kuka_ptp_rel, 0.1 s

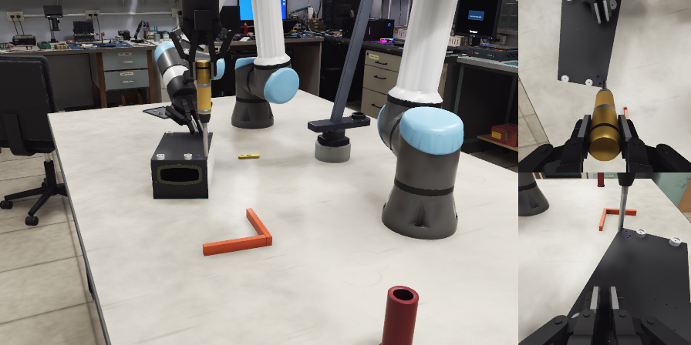R joints 6 8 144 161 32 100, 385 -48 124, 0 84 -54, 100 0 0, 10. L joints 24 -5 102 97 90 -79, 416 110 298, 0 0 -100, -97 24 0, 30. Camera 755 1112 471, -40 -84 -36, -91 42 1

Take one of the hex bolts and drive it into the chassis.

L: GRIP(0.3)
